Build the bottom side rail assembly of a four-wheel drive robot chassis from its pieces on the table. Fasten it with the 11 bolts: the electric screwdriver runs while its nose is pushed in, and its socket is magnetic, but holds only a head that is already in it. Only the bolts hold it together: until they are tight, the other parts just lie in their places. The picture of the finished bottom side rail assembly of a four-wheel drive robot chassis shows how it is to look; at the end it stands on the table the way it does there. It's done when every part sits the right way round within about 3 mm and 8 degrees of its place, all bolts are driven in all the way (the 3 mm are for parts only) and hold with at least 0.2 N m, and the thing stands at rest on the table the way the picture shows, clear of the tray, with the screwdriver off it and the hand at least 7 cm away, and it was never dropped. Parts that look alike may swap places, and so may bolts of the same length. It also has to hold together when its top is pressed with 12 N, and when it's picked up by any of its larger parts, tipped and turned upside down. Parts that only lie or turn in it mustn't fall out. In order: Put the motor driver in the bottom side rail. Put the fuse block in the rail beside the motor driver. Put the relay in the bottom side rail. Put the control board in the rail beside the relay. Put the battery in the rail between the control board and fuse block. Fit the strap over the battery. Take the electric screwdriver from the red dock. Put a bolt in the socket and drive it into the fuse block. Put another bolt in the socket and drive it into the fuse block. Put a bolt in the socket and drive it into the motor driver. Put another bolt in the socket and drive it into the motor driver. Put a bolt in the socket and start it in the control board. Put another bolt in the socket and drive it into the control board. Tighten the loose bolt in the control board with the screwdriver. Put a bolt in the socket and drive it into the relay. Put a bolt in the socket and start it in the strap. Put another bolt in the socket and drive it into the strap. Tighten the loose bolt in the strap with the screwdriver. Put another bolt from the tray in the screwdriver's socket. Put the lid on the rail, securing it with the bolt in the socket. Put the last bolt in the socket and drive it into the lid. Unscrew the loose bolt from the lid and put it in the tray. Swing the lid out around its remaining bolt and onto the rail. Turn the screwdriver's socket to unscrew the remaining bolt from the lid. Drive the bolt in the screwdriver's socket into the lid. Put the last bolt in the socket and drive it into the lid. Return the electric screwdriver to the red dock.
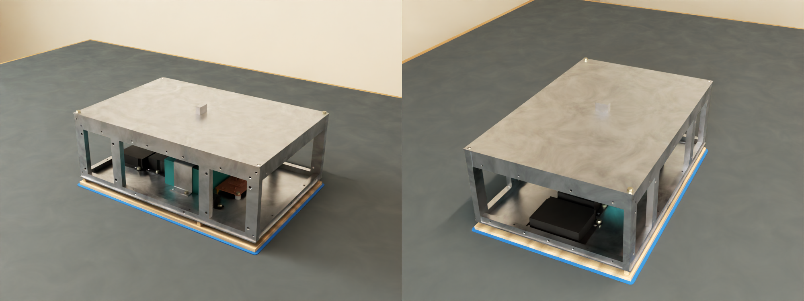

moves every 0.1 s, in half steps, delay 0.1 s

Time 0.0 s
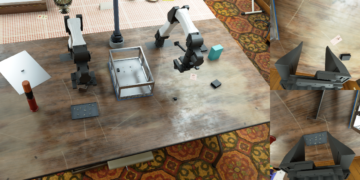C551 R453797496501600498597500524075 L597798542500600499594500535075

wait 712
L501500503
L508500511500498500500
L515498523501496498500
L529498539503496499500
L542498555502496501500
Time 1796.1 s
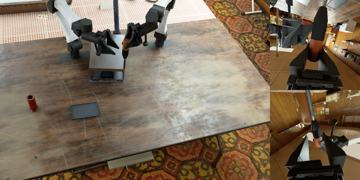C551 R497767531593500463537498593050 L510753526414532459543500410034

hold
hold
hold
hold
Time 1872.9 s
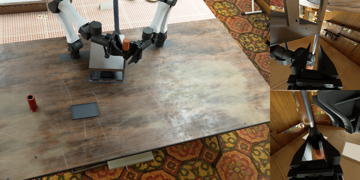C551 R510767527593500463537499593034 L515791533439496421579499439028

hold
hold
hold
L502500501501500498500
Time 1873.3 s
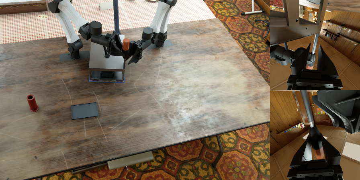C551 R510767527593500462538499593034 L515791533439496421579499439028

L504496504504502497500
L509490505509504496500
L513484502512508495500
L516476499517512493500
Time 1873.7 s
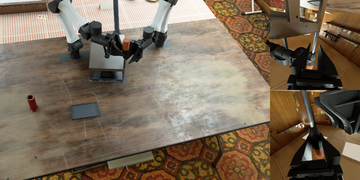C551 R510767527593500462538499593034 L516790534438500422578500438028

L520470501522514491505
L521464499526516488500
L521462497524518488508
L521460493522518487500
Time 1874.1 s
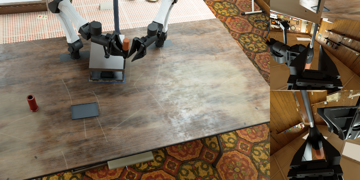C551 R510767527593500463537499593034 L520784534432512428573505432033

L519458489522518484506
L516454486520518483500
L513450487518518482507
L512444490515520483500
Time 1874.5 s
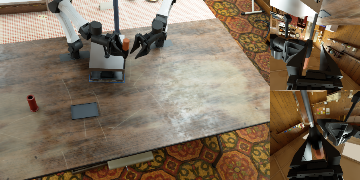C551 R510767527593500463537499593034 L523775532426528439566509425042

L509438491510522485500
L503432495502522487500
L495428502495522493500
L488430510489522499500
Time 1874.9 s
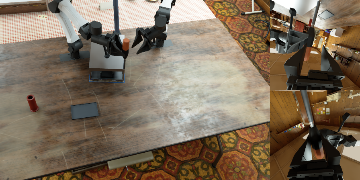C551 R510767527593500463537499593034 L525762529422538451556508417049

L482436513485518504504
L482448513486514506500
L487466513489508508497
L491480509493504505500
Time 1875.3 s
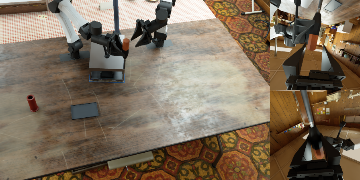C551 R510767527593500463537499593034 L522750531415533458545502411053

L496490504
hold
hold
hold
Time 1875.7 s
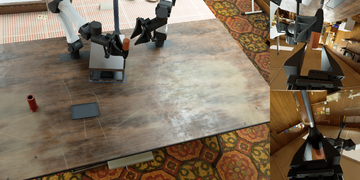C551 R510767527593500463537499593034 L521748532414530458544500410050

hold
hold
hold
hold
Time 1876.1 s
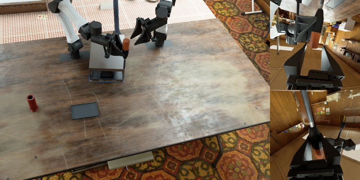C551 R510767527593500463537499593034 L521748532414530458544500410050

hold
hold
hold
hold
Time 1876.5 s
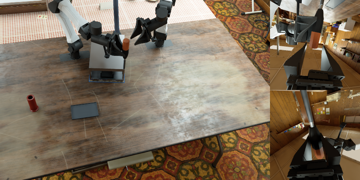C551 R510767527593500463537499593034 L521748532414530458544500410050

hold
hold
hold
hold
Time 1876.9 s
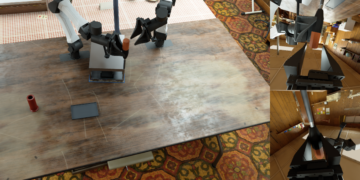C551 R510767527593500463537499593034 L521748532414530458544500410050

hold
hold
hold
L496498500
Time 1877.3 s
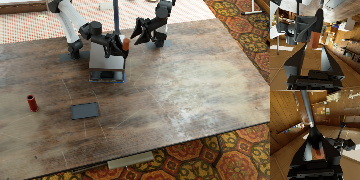C551 R510767527593500463537499593034 L521748532414530458544500410050

L490500497
L484502492
L475506487
L468510484
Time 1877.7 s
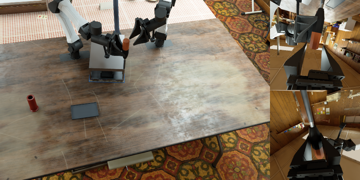C551 R510767527593500463537499593034 L519749531414530458544500410050

L463512484
L462512483
L465512485
L472510488499502502500
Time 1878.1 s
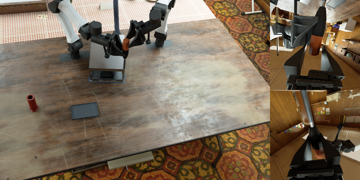C551 R510767527593500463537499593034 L513751528414531458544500410050

L482506491
L490504493
hold
hold
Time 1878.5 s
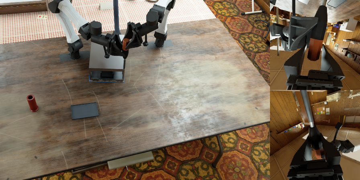C551 R510767527593500463537499593034 L510753527414530459543500410050

L498498499500498500460
L498498499500498500460
L498498499500500500460
L501498498498500499490
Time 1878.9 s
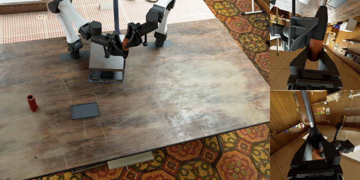C551 R510767527593500462538499593034 L509753526414530459543500410034

L500498500498500499490
L500498500498500499490
hold
hold
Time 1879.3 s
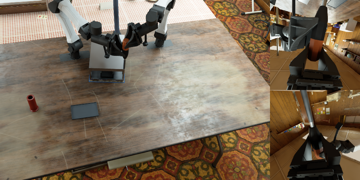C551 R510767527593500462538499593034 L509753526414530459543500410034

hold
hold
hold
hold
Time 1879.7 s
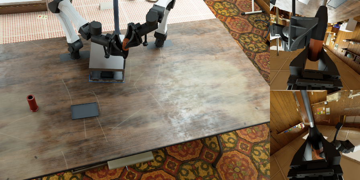C551 R510767527593500462538499593034 L509753526414530459543500410034

hold
hold
hold
hold
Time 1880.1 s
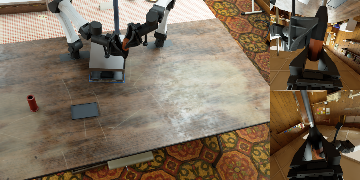C551 R510767527593500462538499593034 L509753526414530459543500410034

hold
hold
hold
hold
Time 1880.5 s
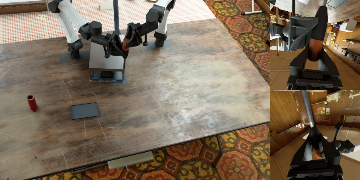C551 R510767527593500462538499593034 L509753526414530459543500410034

hold
hold
hold
hold
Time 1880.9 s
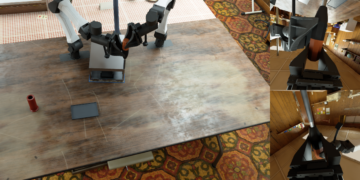C551 R510767527593500462538499593034 L509753526414530459543500410034

hold
hold
hold
hold
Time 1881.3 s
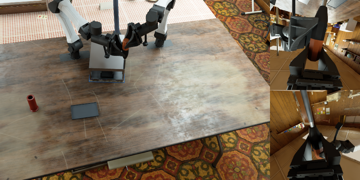C551 R510767527593500462538499593034 L509753526414530459543500410034

hold
hold
hold
hold
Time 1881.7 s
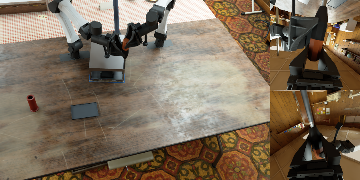C551 R510767527593500462538499593034 L509753526414530459543500410034

hold
hold
hold
hold
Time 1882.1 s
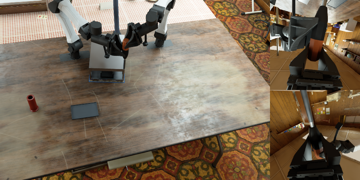C551 R510767527593500462538499593034 L509753526414530459543500410034

hold
hold
hold
hold
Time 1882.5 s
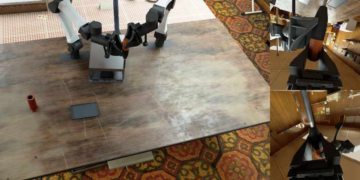C551 R510767527593500462538499593034 L509753526414530459543500410034

hold
hold
hold
hold
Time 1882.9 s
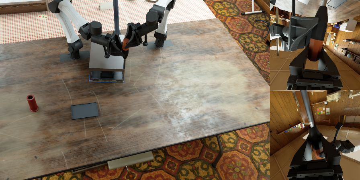C551 R510767527593500462538499593034 L509753526414530459543500410034

hold
hold
hold
hold
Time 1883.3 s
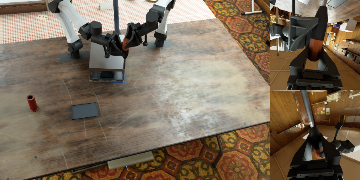C551 R510767527593500462538499593034 L509753526414530459543500410034

hold
hold
hold
hold
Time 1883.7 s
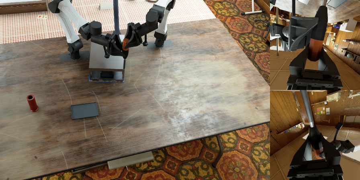C551 R510767527593500462538499593034 L509753526414531459543500410034

hold
hold
hold
hold
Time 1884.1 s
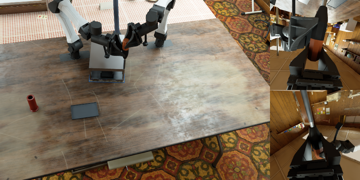C551 R510767527593500462538499593034 L509753526414531459543500410034

hold
hold
hold
R504468500491500491500 L497492496496500503500
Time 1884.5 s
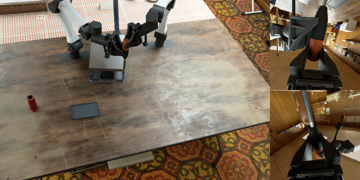C551 R510767527593500462538499593034 L509753526414531459543500410034

R504478500495500493500 L496486496492502503500
R502490501497500496500 L493480492489502504500
R502498501498498499500 L491474491488502505500
R502500501500500500500 L491472491486502506500
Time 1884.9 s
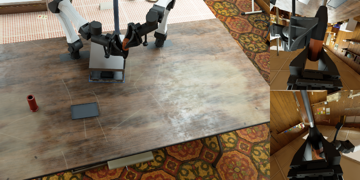C551 R510767527593500462538499593034 L509753526414530459543500410034

R502500501500500500516
hold
hold
hold
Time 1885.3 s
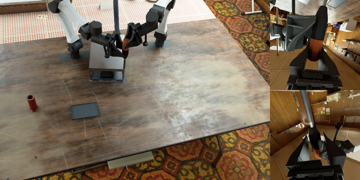C551 R510767527593500462538499593050 L509753526414530459543500410034

hold
hold
hold
hold
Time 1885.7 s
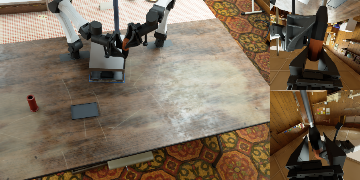C551 R510767527593500462538499593050 L509753526414530459543500410034

hold
hold
hold
hold
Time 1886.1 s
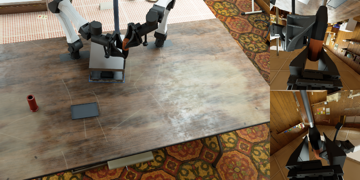C551 R510767527593500462538499593050 L509753526414530459543500410034

hold
hold
hold
hold
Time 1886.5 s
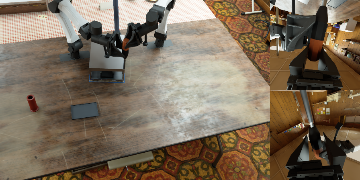C551 R510767527593500462538499593050 L509753526414530459543500410034

R498498499
R495498502
R488500505
R477500511
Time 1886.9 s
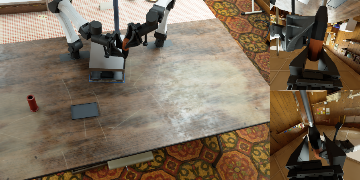C551 R510767527593500462538499593050 L509753526414530459543500410034

R466500514
R460500518500500500500
R459502520
R461504516
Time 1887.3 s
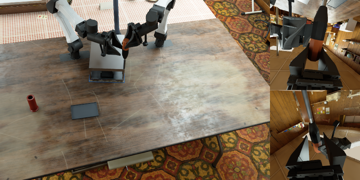C551 R503766530593499462538499593050 L509753526414530459543500410034

R467506512
R475506510
R483504507
hold
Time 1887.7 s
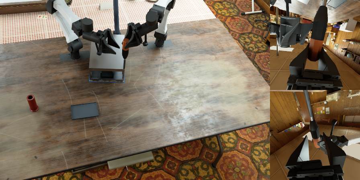C551 R497767532593499462538499593050 L509753526414530459543500410034

hold
hold
hold
hold
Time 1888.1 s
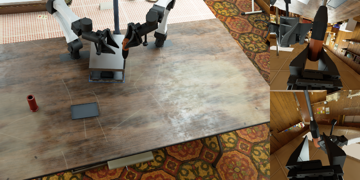C551 R497767533593499462538499593050 L509753526414530459543500410034

hold
hold
hold
hold
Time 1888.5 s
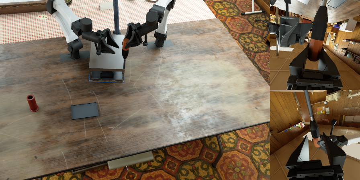C551 R497767533593499462538499593050 L509753526414530459543500410034

hold
hold
hold
hold
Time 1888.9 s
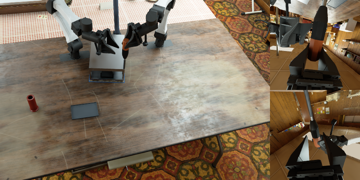C551 R497767533593499462538499593050 L509753526414530459543500410034

hold
hold
hold
hold
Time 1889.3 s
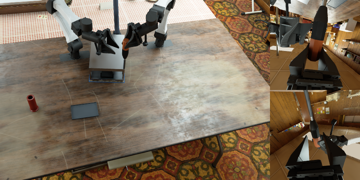C551 R497767533593499462538499593050 L509753526414530459543500410034

hold
hold
hold
hold
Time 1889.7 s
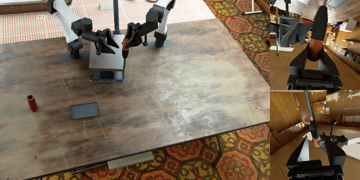C551 R497767533593499462538499593050 L509753526414530459543500410034

hold
hold
hold
hold
